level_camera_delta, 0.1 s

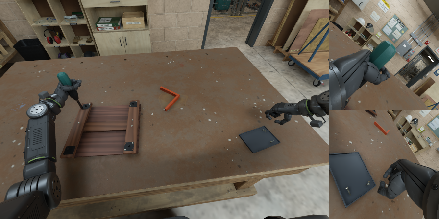R 475 530 393, 0 100 0, -73 -1 68, 4, tips 14 28 91, 15 52 92, 6 37 62, -9 34 55, -18 33 49. L -375 413 531, 80 1 60, 60 9 -80, 0, tips 12 -37 97, 18 -23 94, 6 -33 65, -8 -32 64, -19 -31 62. Base. Camera 597, 0 75 66, 100 0 0

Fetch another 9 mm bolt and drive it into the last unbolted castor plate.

R500500501500500500499t500501500i500499500m500500499r500500500l501500499 L500505500500500498500t511481491i504517484m500499494r500498491l501498488 B500500500
